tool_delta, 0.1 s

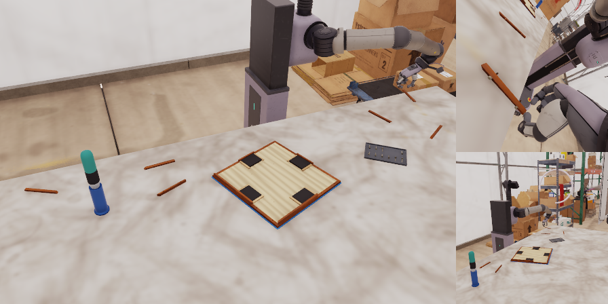R 818 900 1647, -1 100 1, -99 0 -10, 10, tips 15 24 90, 15 56 92, 5 37 62, -8 34 55. Base. Camera 914, 0 61 79, 100 0 0

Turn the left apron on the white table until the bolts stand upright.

R486501500500500500499t500500500m500500500r500500500 B500500500
